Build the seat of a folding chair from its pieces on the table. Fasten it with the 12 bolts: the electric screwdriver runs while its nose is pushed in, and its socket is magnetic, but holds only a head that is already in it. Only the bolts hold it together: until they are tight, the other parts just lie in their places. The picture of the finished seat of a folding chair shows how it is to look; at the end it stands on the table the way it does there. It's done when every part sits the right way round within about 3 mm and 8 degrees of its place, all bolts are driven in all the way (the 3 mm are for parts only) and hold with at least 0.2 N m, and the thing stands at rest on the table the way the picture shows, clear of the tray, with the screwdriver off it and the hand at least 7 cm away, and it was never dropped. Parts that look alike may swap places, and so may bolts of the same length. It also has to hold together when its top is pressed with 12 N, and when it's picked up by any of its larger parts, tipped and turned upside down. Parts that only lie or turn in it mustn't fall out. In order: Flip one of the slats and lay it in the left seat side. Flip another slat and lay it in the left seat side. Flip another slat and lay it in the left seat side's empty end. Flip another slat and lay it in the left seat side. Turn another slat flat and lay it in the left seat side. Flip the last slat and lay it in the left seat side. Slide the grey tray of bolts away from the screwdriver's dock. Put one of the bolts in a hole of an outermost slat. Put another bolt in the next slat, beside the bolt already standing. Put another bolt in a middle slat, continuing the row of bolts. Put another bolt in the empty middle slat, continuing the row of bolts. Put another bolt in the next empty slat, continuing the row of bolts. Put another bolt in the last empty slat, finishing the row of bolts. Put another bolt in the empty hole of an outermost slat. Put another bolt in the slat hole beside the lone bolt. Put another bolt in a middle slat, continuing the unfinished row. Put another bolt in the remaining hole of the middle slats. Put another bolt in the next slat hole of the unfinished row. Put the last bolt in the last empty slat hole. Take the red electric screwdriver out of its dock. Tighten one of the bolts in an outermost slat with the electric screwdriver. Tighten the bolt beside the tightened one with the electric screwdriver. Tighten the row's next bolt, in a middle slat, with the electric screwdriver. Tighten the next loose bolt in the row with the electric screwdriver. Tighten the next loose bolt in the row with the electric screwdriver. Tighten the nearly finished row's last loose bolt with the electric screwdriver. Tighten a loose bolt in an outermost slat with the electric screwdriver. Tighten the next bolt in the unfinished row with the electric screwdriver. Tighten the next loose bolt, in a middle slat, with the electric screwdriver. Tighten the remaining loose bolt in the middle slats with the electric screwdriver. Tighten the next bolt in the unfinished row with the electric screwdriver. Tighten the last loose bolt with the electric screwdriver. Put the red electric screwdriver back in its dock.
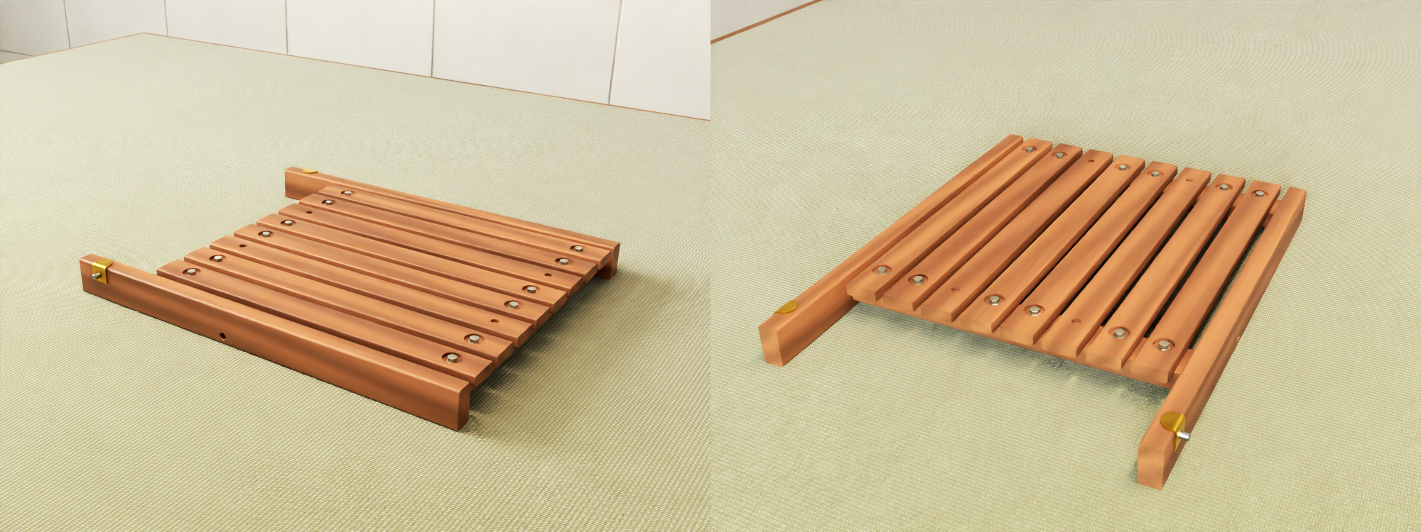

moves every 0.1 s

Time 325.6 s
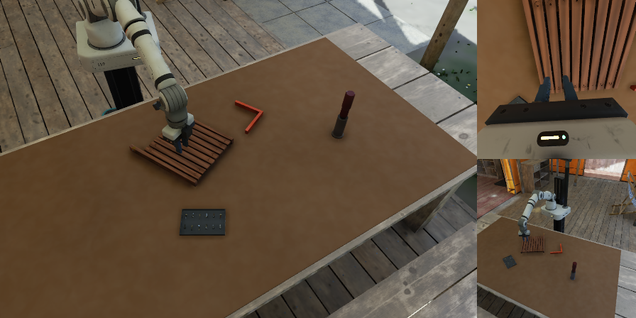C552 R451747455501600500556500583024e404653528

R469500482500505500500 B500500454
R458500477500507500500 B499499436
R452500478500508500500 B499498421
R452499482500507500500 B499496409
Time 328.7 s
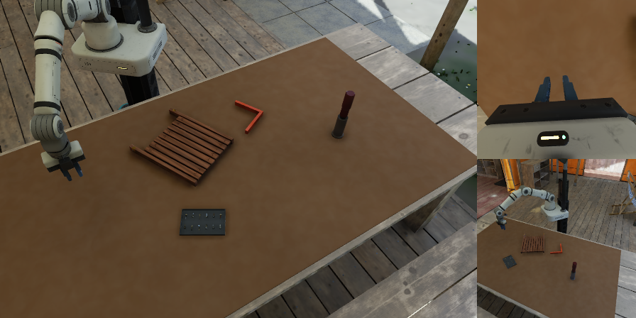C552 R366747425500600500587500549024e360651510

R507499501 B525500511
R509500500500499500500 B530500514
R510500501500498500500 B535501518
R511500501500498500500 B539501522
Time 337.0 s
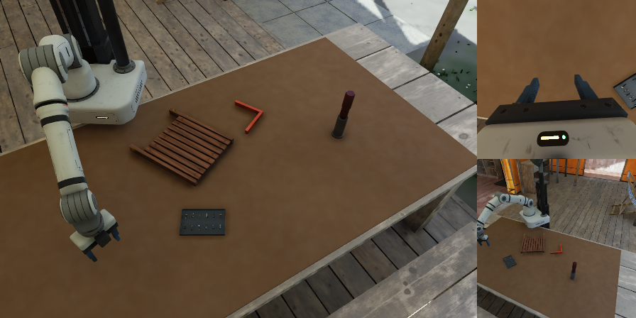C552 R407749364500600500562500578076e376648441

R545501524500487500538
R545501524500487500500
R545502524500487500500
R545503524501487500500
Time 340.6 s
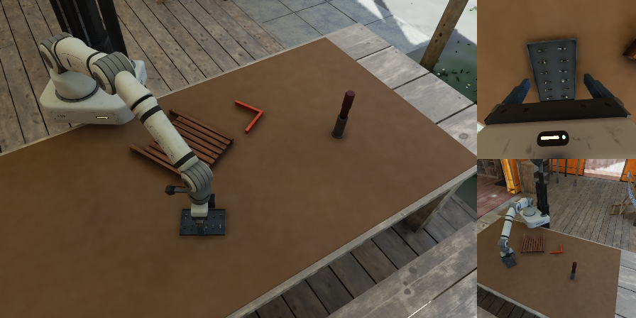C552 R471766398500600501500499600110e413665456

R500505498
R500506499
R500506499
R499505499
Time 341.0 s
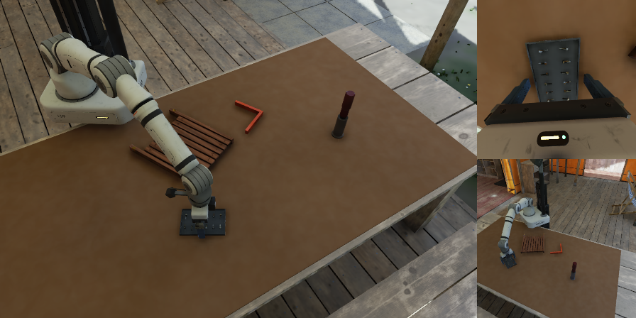C552 R471769397500600501500499600110e413667455

R499504499
R500504500
R500504500
R500504500
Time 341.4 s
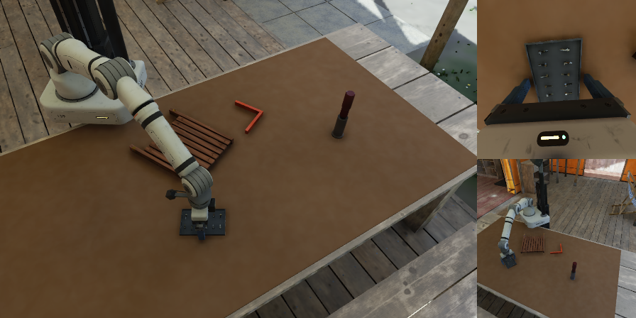C552 R471771397500600501500499600110e413668455

R500504500
R500504500
R500504500
R500500500
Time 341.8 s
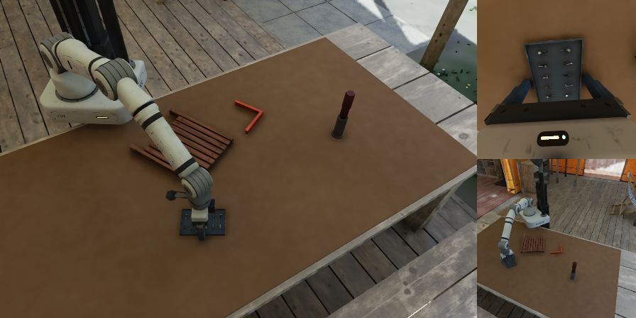C552 R471772397500600500500500600109e414669455

hold
hold
hold
hold
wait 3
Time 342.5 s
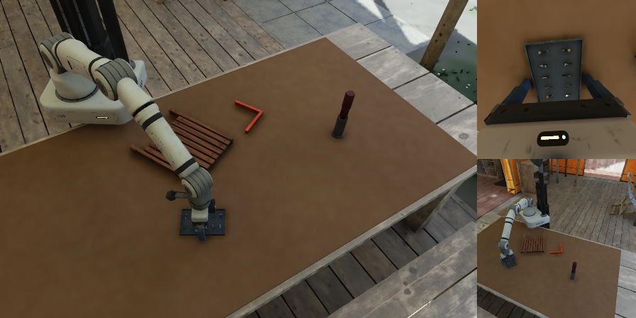C552 R471772397500600501500499600110e414669455

R500499501500500500480
hold
hold
hold
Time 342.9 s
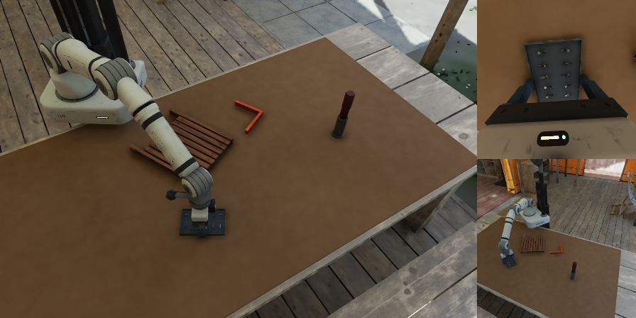C552 R471772397500600501500499600096e414669455

hold
hold
R500500499500500500491
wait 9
R500497500
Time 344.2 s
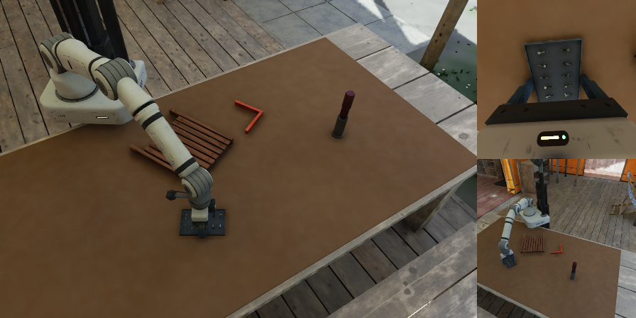C552 R471772397500600501500499600096e414669455

R499493500500501500500
R492492499500503500500
R484491499499505500500
R476490500499507500500
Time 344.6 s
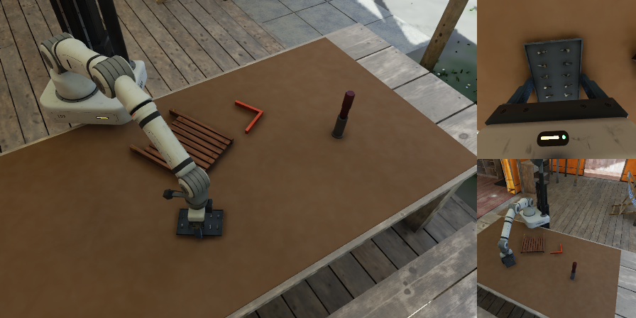C552 R468771396500600501504499600096e412665455

R473492501500509500500
R472495501500509500500
R473497501500509500500
R473496502500509500500
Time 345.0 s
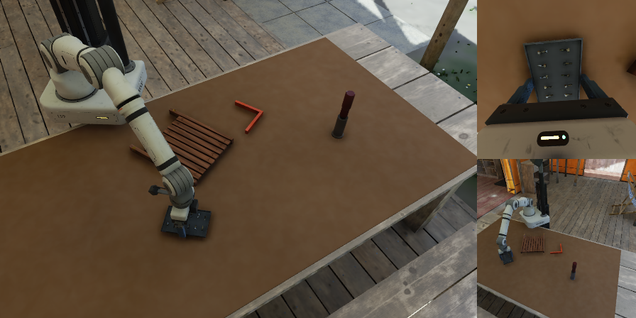C552 R457770397500600500517500598096e407657454

R472496501500509500500
R472496500500509500500
R472497500500509500500
R472496500500509500500
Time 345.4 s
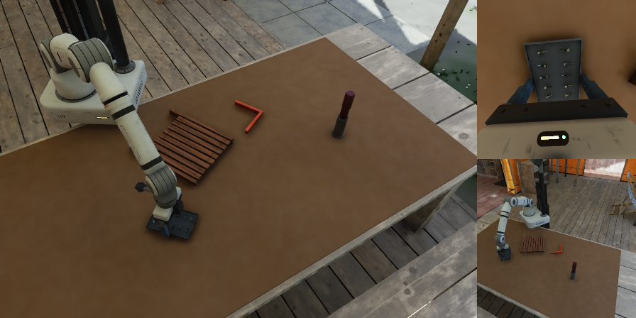C552 R445770397500600500531500595096e401651453

R472497500500510500500
R473497500500510500500
R473497500500509501500
R472496500500509501500
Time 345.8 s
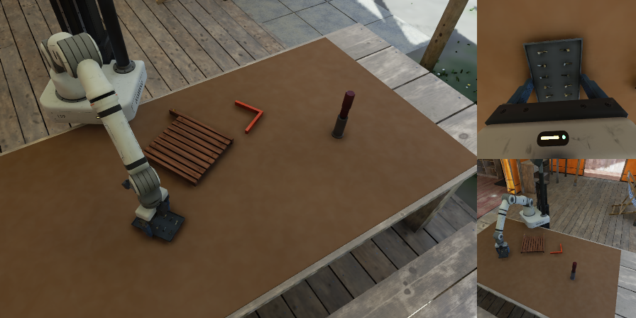C552 R433770396500600500544500590096e395646452

R472496501500509500500
R471497501500509500500
R472496500500509500500
R471497500500509500500
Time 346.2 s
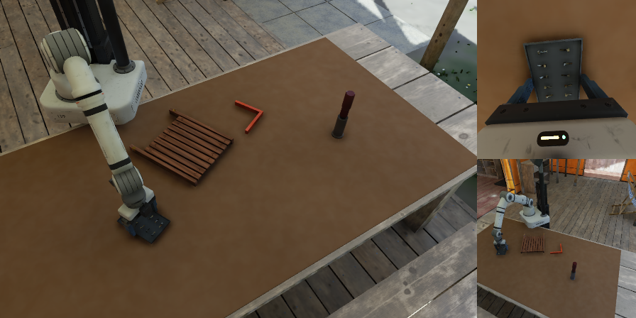C552 R421770396500600500556500583096e389642450

R472497500500509500500
R472497501500509500500
R473497501500509500500
R476498500500508500500
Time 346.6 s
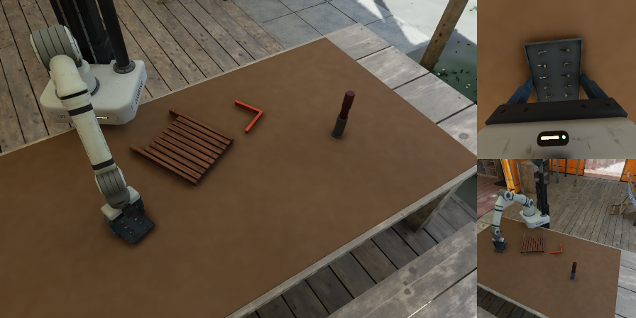C552 R409770396500600500566500575096e383639449

R482498500500506500500
R490499500500503500500
R496501501
R499502500
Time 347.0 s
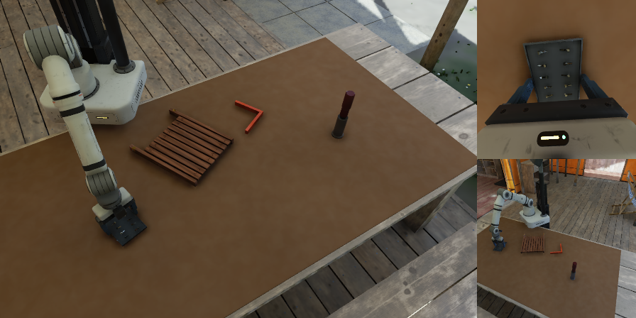C552 R404771396500600500570500571096e380639448

R500502500
R500500500500501500500
hold
hold
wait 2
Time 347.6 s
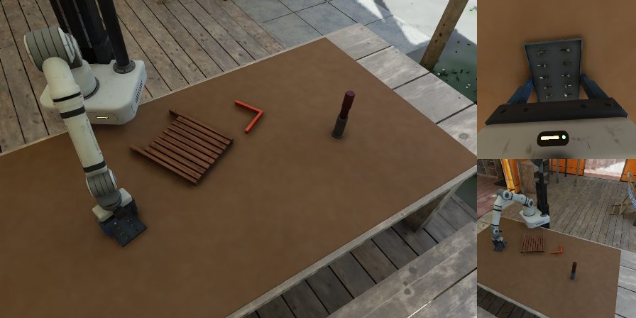C552 R404772396500600500571499571096e380640448

R500502500500500500514
hold
hold
R499502501
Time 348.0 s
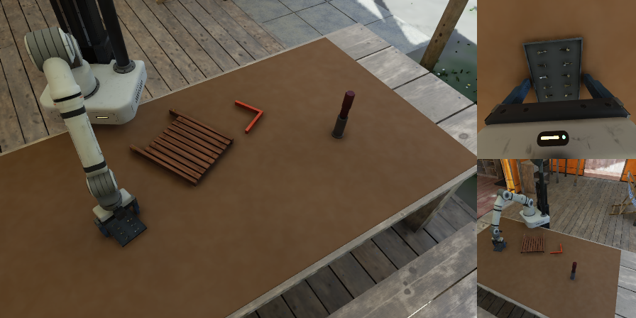C552 R404772396500600500571500571109e380640448

hold
hold
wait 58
R500500501
R500490501500500500500
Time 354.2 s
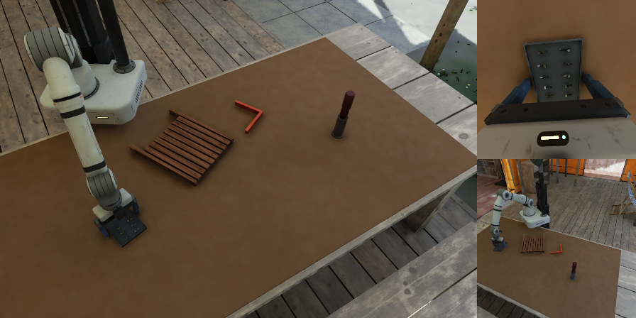C552 R404772396500600500571500571110e380640448

R500480501499498499460
R500478501497494497460
R500483501495489494460
R500489500494486492460
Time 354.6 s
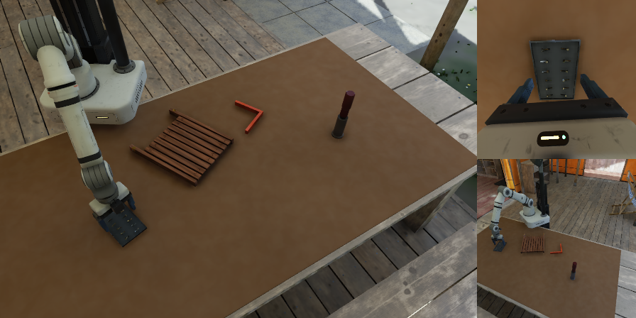C552 R404764396505600496564500576091e378633452

R500491500494485491460
R500493501494485491460
R500494501494485491460
R500496501496487492460
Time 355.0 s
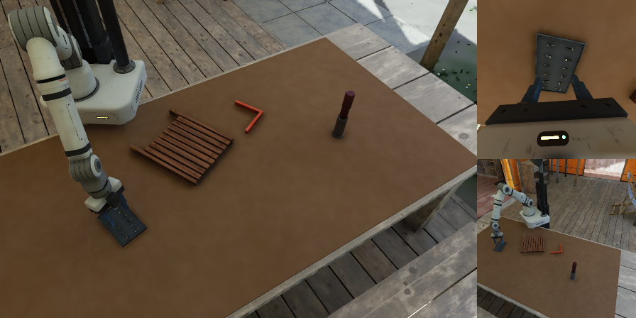C552 R404761397518598491549500587060e373629454

R500497501497490494460
R500498501498492495467
R500497502498492494500
R500497503498489492500
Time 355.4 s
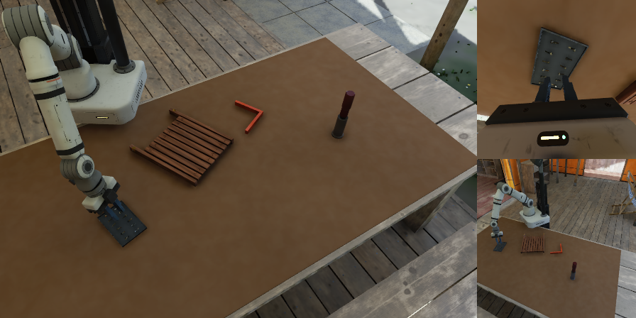C552 R405760397530595490534499594019e370628454

R500497503497486491500
R500497503497484490500
R500498503498484489500
R500498504499484488500
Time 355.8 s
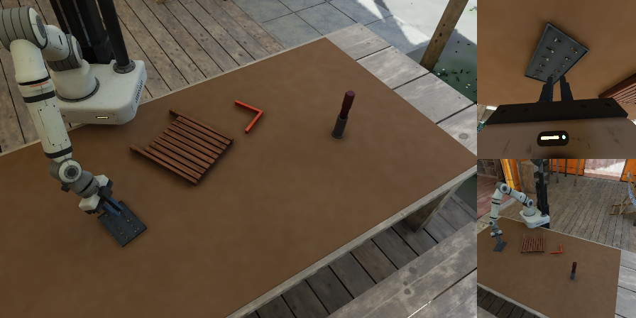C552 R405759398543590493516500599013e365629451

R500498504500484488500
R500498504500484489500
R500499505500485489500
R499500505501485489500
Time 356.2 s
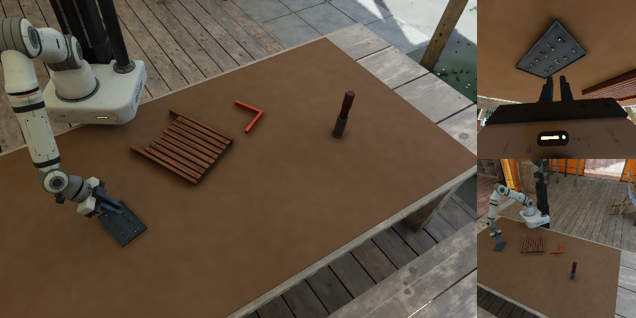C552 R405758400559581506490500600013e360633447

R498499505502484489500
R498500505503484489500
R499500506504485489500
R499501506504485489500
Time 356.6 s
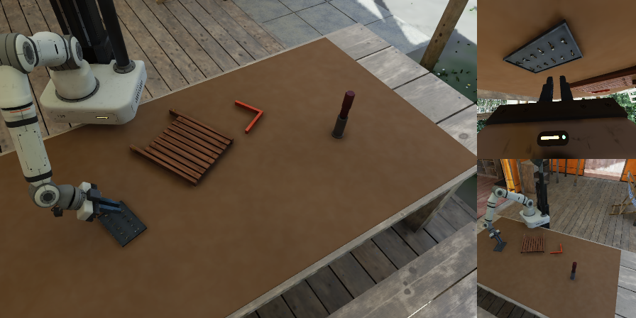C552 R404758402568570524468499595013e357640441

R499501506504484490500
R498501506505484490500
R497502506506485490500
R497507506506486491500
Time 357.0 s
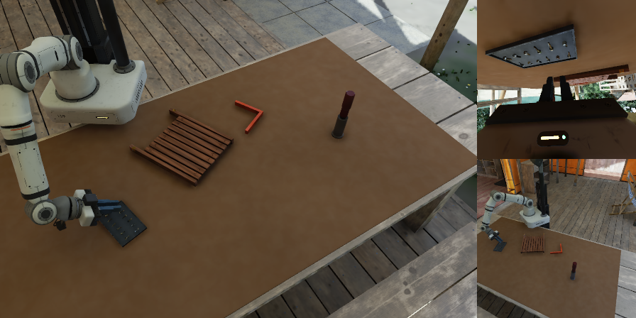C552 R403758405570559542449499586013e356650434

R497512505505488493500
R498516503503492496500
R499517501
R500512500500499499500
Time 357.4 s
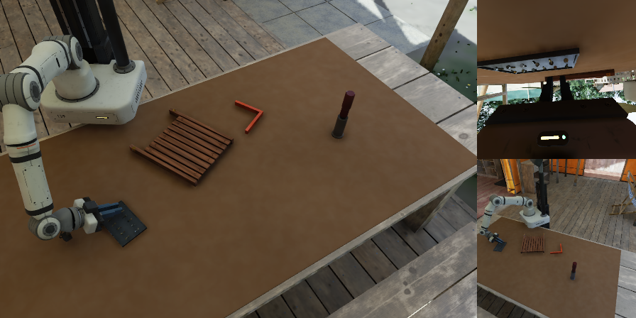C552 R402765406567550555437499578013e356661430

hold
hold
hold
hold
hold
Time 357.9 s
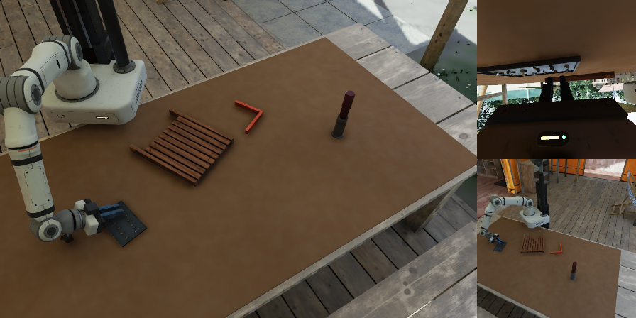C552 R402766406567549555437500577013e356662429

hold
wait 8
R500502501500499500500
R500504501500498500500
R500505500
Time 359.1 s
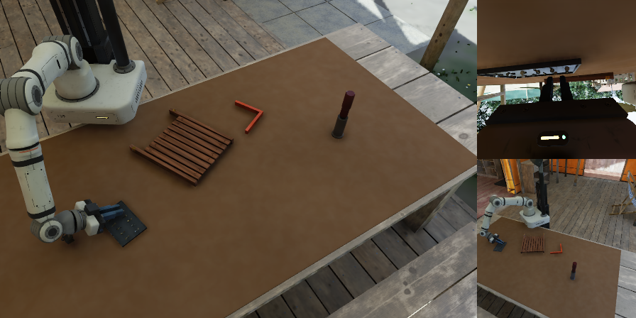C552 R402767406566549556435500576013e357663429

R500505500500499500500
R500504501
R500504500
R500504500
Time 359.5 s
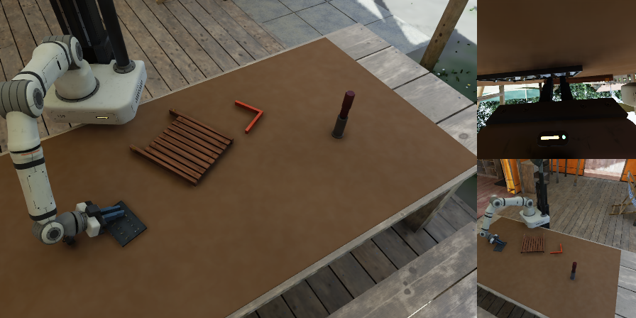C552 R402769406566549557435500576013e357665428

R500504500
R500500500
hold
hold
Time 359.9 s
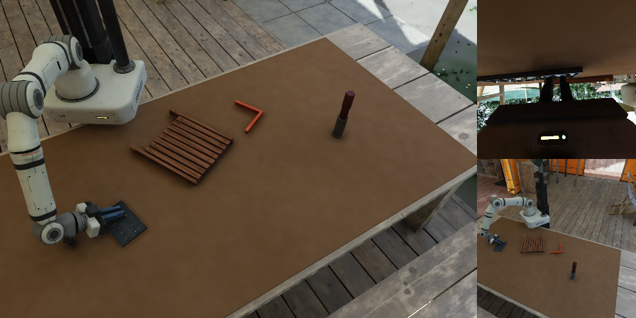C552 R402769406566549557435500576013e357665428

hold
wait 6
R500500500500500500487
hold
hold
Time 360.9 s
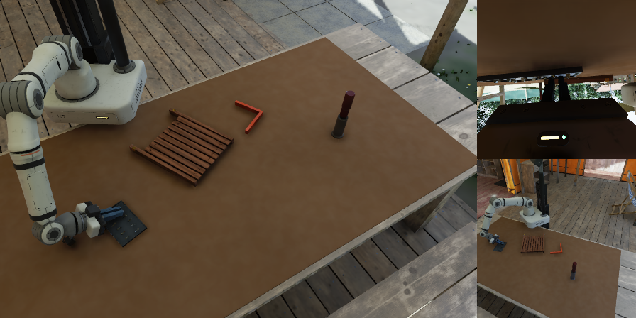C552 R402769406566549557435500576007e357665428

hold
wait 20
R501494501
R502484501499499501500
R507480505496497504500
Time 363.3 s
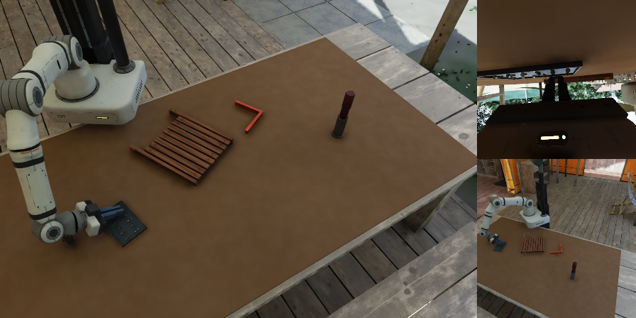C552 R402766406566550557435500576006e357663429

R515484512493494508500
R521489516491492511500
R523492517489491511500
R522493517488491511500
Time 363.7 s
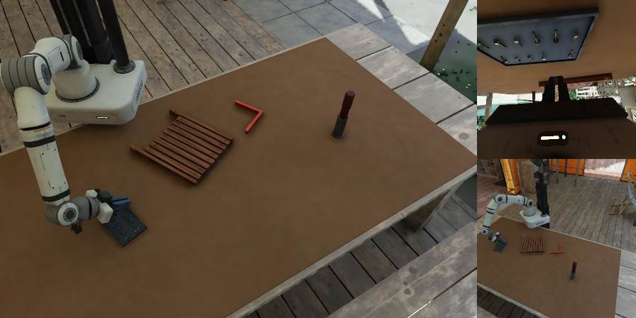C552 R410761412552565555427500569006e366650436

R522494516488491511500
R522495515488491510500
R523496515487491509500
R523497516487491509500
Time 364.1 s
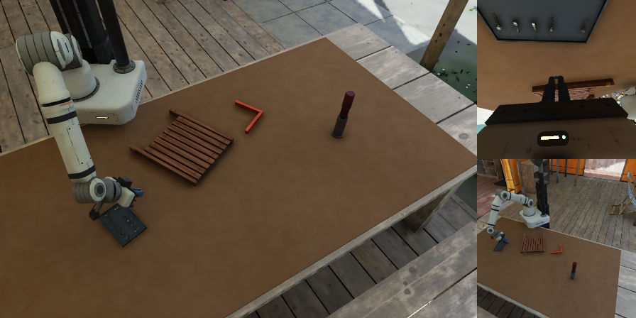C552 R420759419534581548419500558006e377640446

R523498515487491509500
R523499514486491509500
R524499514486491508500
R524500515486491507500
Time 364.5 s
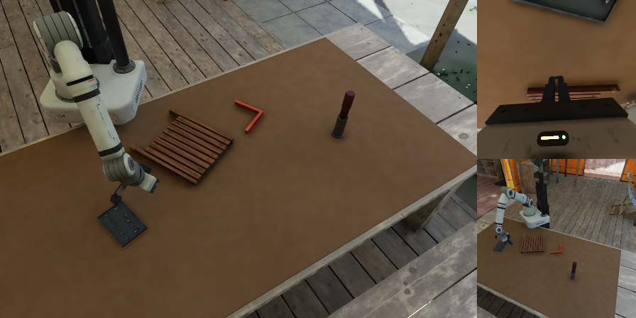C552 R430759425517593534412499547006e387633457

R524500515486491507500
R524500514485491507500
R524499513485491506500
R523499513485492505500
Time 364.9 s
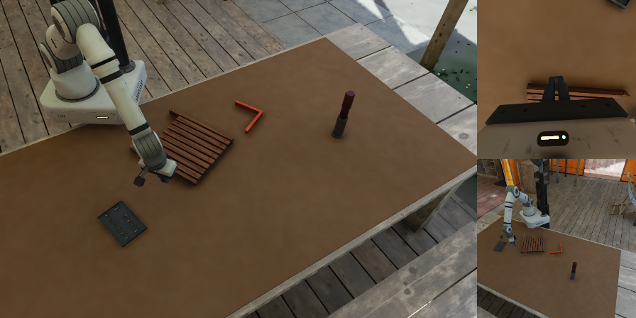C552 R440759431505599514406499535006e396630467

R523498513485492505500
R523496513485491504500
R524495513485491504500
R525495513484491504500
